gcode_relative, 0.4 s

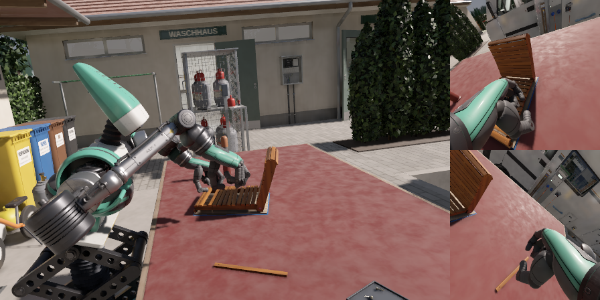R 488 -345 193, 0 1 -100, 100 -1 0, 13, tips 17 28 106, 17 67 108, 6 43 74, -10 40 66, -21 39 59. L 455 -103 106, 15 -27 -95, -93 -36 -5, 13, tips 18 -27 107, 18 -67 108, 6 -43 74, -10 -40 65, -21 -39 59. Base. Camera 392 -1109 481, 12 97 -22, 99 -14 -9

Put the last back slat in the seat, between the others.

T1 G91 G1 X0.0 Y0.0 Z0.0 A0.0 B0.0 C0.0 S13.0
T2 G91 G1 X0.0 Y0.0 Z0.0 A0.0 B0.0 C0.0 S13.3
M100 (base) -12.0 -105.0 0.0
